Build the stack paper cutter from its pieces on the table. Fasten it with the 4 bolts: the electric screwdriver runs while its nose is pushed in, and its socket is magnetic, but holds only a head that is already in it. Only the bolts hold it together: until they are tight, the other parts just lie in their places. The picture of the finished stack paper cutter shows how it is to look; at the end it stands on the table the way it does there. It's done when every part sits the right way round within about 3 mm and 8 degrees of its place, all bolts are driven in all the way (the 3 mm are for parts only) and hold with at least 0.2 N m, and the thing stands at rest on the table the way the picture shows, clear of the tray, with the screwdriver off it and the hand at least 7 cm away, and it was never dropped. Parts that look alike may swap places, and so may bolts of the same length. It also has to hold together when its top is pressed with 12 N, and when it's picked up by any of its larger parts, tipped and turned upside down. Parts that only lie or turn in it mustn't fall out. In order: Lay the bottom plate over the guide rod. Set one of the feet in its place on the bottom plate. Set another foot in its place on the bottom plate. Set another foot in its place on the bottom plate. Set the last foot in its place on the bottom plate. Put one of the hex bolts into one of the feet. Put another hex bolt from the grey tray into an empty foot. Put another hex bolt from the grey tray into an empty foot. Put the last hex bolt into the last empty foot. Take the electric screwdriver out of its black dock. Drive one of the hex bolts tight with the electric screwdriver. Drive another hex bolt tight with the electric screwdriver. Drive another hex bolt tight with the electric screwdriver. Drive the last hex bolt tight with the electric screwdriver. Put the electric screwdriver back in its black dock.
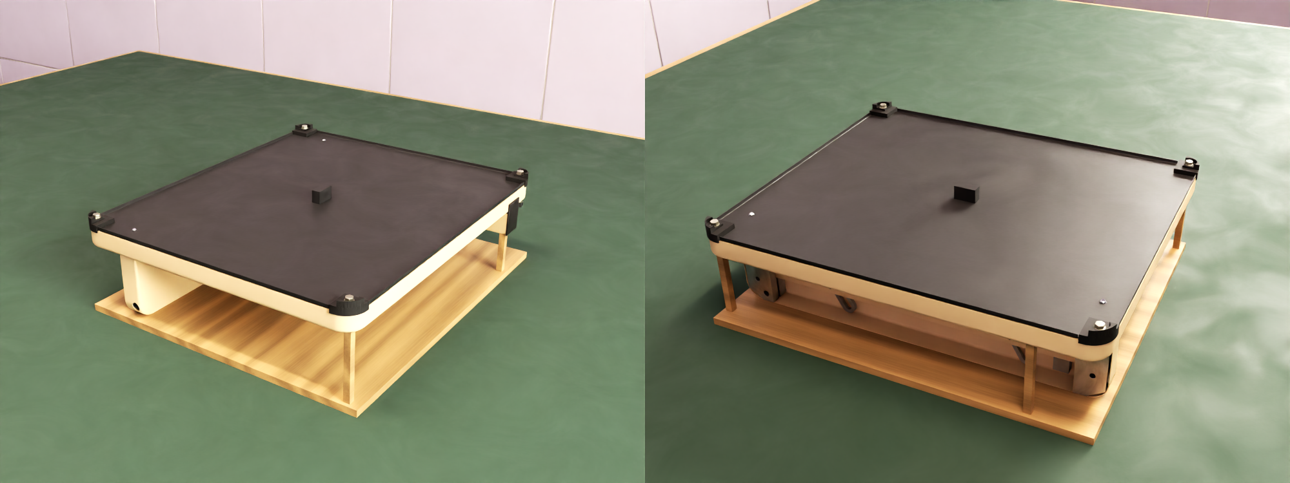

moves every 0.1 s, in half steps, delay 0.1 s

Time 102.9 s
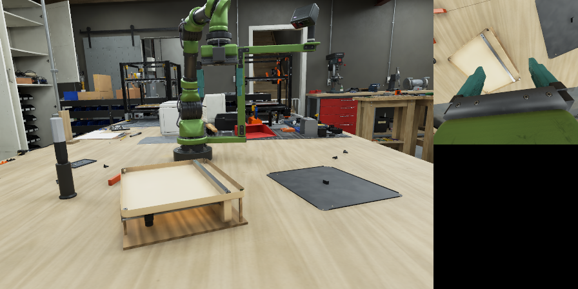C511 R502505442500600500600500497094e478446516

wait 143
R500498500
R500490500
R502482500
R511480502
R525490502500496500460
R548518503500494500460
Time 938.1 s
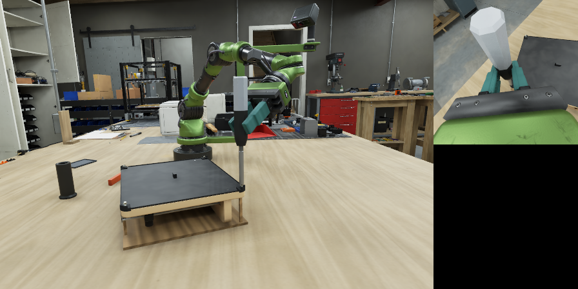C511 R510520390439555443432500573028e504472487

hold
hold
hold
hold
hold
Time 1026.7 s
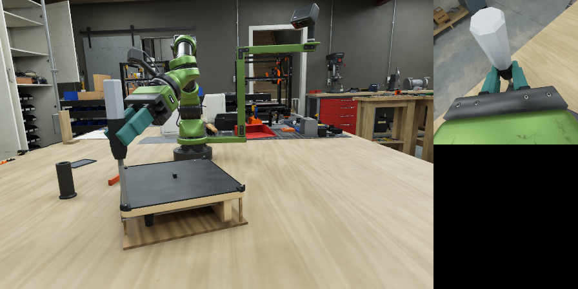C511 R453520371450555433420500560028e475466483

hold
R500504502
hold
R500506502
hold
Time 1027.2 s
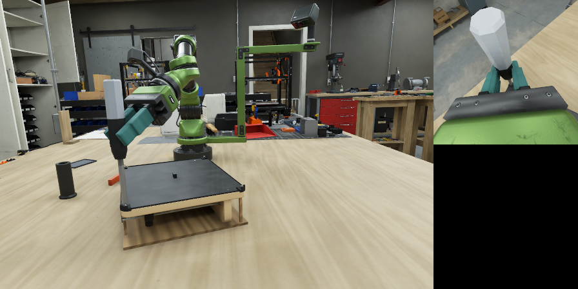C511 R453520371450555433420500560028e475466483

R500508502
hold
R500508502
hold
R500508502
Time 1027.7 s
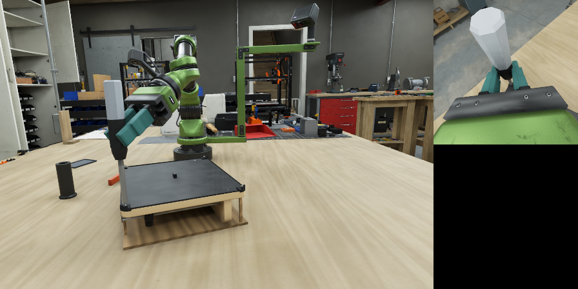C511 R453521371450555433420500560028e476466483

R500510502
hold
hold
R500508502503498497500
R500510502
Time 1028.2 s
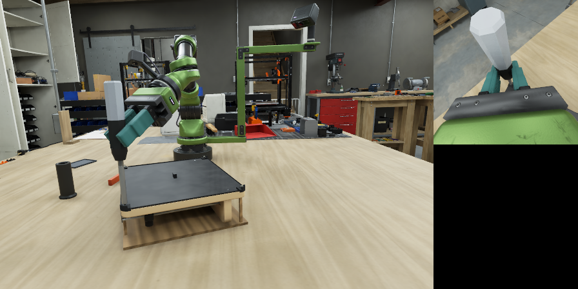C511 R453521371450555433420500560028e475466483

R502510502503500497500
R503510503
hold
R501510504
hold
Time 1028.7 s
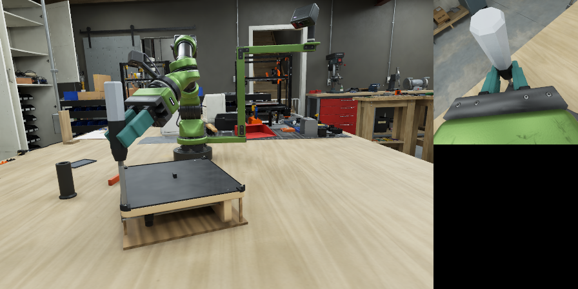C511 R453521371450555433420500560028e476466483

hold
R500510502
hold
R500510502
hold
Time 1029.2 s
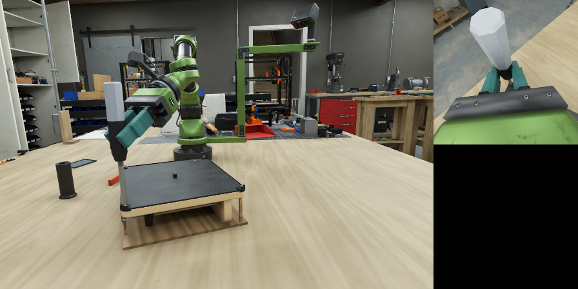C511 R453522371450555433420500560028e475466483

R500510502
hold
hold
R500510502
hold
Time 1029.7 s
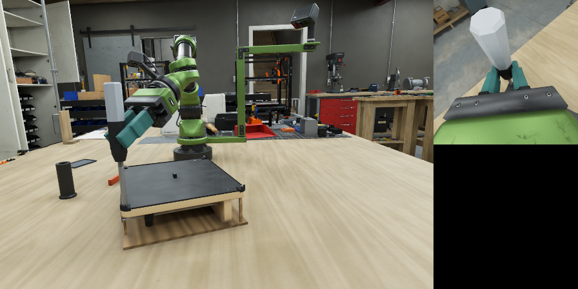C511 R453522371450555433420500560028e475466483

hold
R500510502
hold
hold
R500510502
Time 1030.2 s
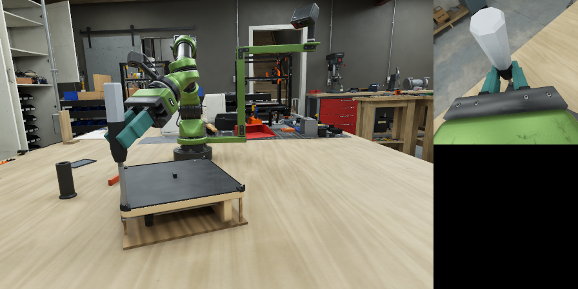C511 R453522371450555433420500560028e475466483

R501512504
hold
hold
hold
hold
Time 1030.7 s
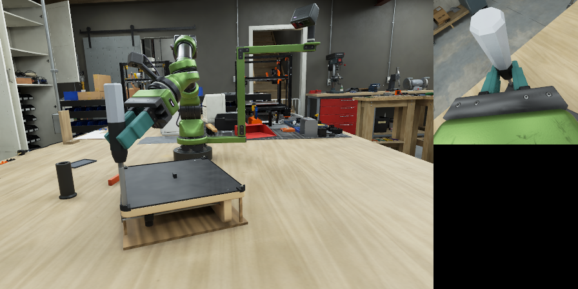C511 R453522371450555433420500560028e476466483

hold
hold
hold
hold
hold
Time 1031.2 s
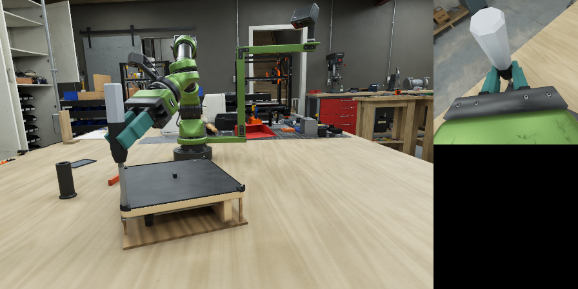C511 R453522371450555433420500560028e476466483

hold
hold
R501512504
hold
hold
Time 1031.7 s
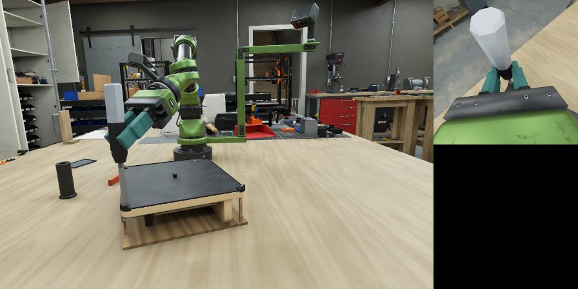C511 R453522371450555433420500560028e476466483

hold
hold
R500512502
hold
hold
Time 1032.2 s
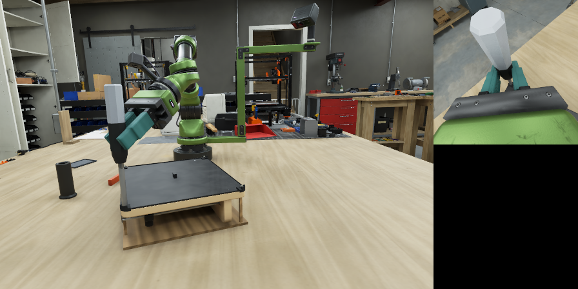C511 R453523371450555433420500560028e476466483

R501512504
hold
hold
hold
hold
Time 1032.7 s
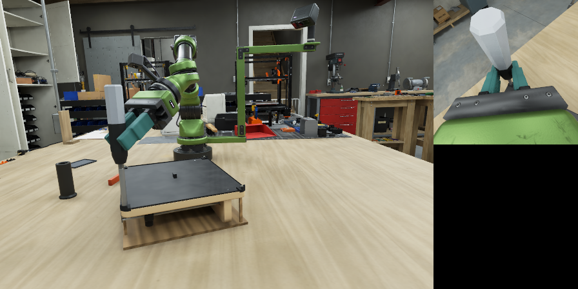C511 R453523371451555432419500559028e476466483

hold
R501512504
hold
hold
hold
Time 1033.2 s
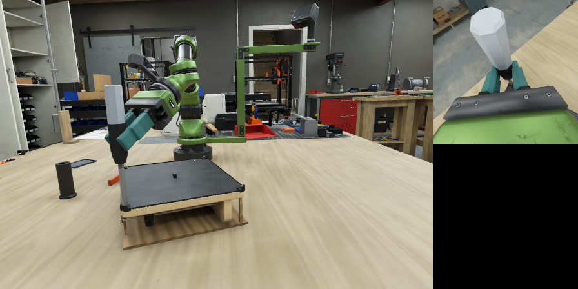C511 R453523371450555433420500560028e476466483

hold
hold
hold
hold
hold
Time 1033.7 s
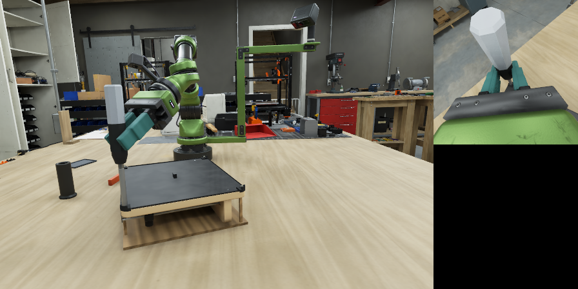C511 R453523371450555433420500560028e476466483

hold
hold
hold
hold
hold
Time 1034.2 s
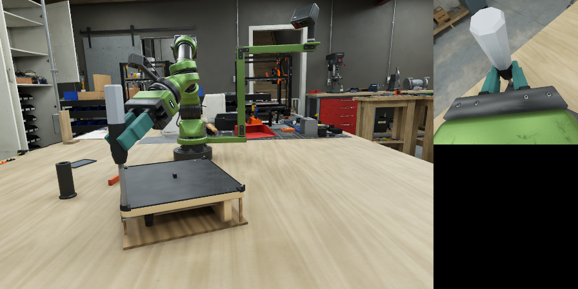C511 R453523371450555433420500560028e476466483

hold
hold
hold
hold
hold
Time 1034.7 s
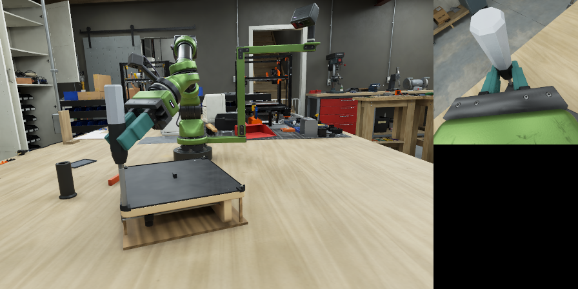C511 R453523371450555433420500560028e476466483

hold
hold
hold
hold
hold
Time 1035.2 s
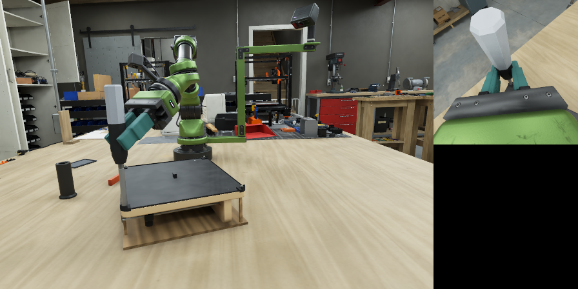C511 R453523371450555433420500560028e476466483

hold
hold
hold
hold
hold
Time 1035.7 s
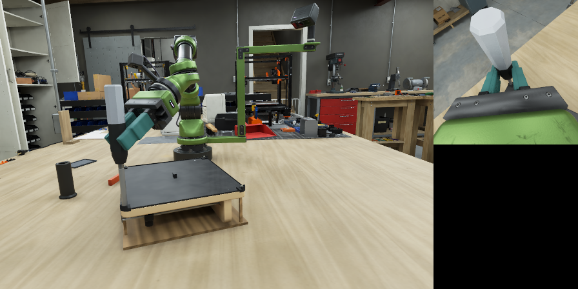C511 R453523371450555433420500560028e476466483

hold
hold
hold
hold
hold
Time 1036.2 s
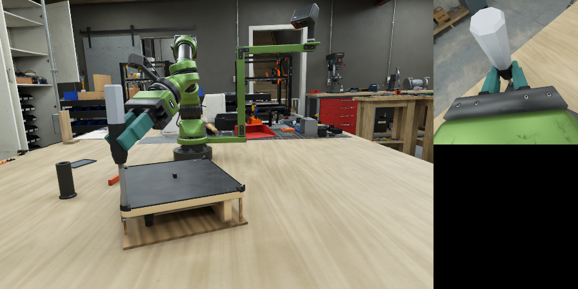C511 R453523371450555433420500560028e476466483

hold
hold
hold
hold
hold
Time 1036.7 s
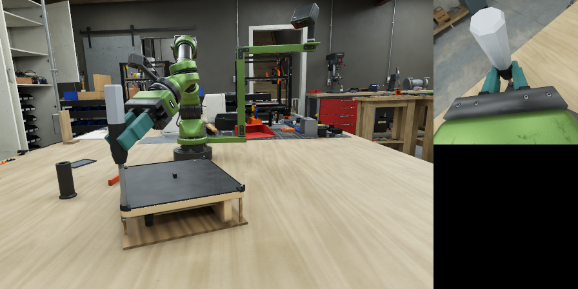C511 R453523371450555433420500560028e476466483

hold
hold
hold
hold
hold
